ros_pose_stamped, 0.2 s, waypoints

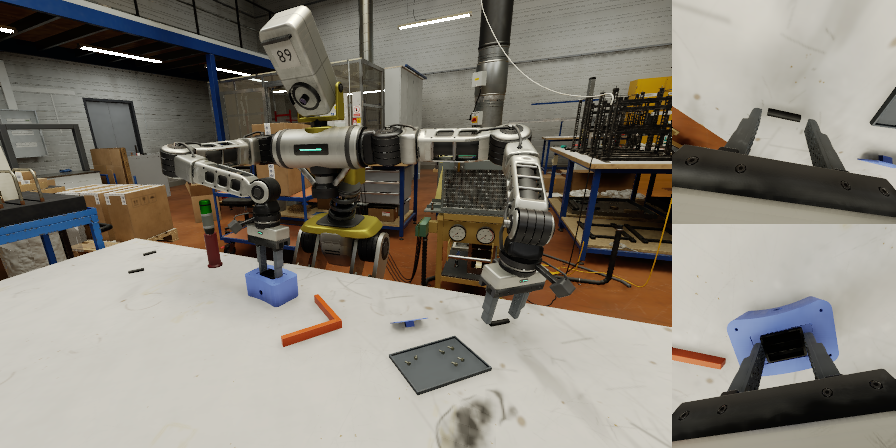R 342 -8 70, 5 -1 -100, -20 -98 0, 50. L 271 531 27, -17 -13 -98, 63 -77 0, 56. Base. Camera 934 491 406, -86 -44 -28, -44 90 -5
right_pose: {position: {x: 0.3421, y: -0.0075, z: 0.0702}, orientation: {x: 0.994, y: -0.102, z: 0.027, w: 0.000}}
right_gripper: {position: 0.0498}
left_pose: {position: {x: 0.2713, y: 0.5305, z: 0.0265}, orientation: {x: 0.936, y: 0.335, z: -0.101, w: 0.035}}
left_gripper: {position: 0.0558}
base: {forward: 0.0000, left: 0.0000, turn_left: 0.000}

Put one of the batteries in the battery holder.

right_pose: {position: {x: 0.3420, y: -0.0078, z: 0.0701}, orientation: {x: 0.994, y: -0.102, z: 0.027, w: 0.001}}
right_gripper: {position: 0.0403}
left_pose: {position: {x: 0.2703, y: 0.5298, z: 0.0215}, orientation: {x: 0.936, y: 0.335, z: -0.101, w: 0.035}}
